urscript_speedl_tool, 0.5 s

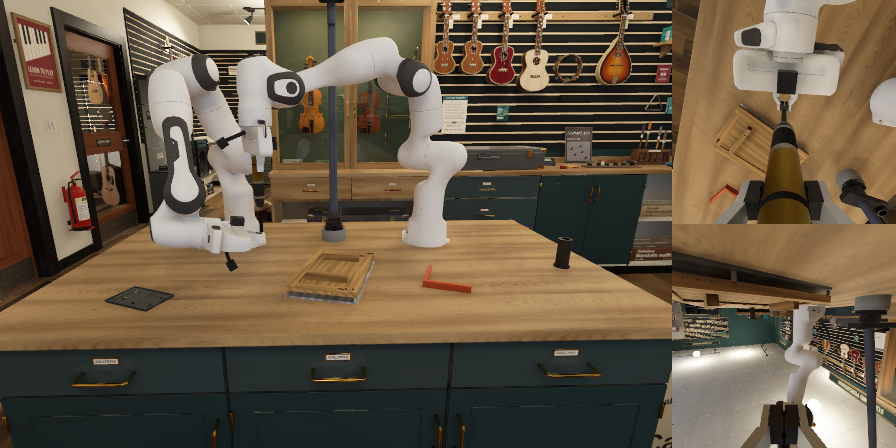R -232 324 1068, 92 17 35, -36 0 93, 1. L -220 121 1071, -1 100 0, -42 0 91, 31. Camera 463, 0 26 97, 100 1 0

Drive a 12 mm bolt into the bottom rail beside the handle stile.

speedl(in_tool([0.000, 0.000, 0.000, 0.00, 0.00, 0.00]), a=5) # right
rq_move(254) # right
speedl(in_tool([0.000, 0.000, -0.007, 0.00, 0.00, 0.00]), a=5) # left
rq_move(255) # left
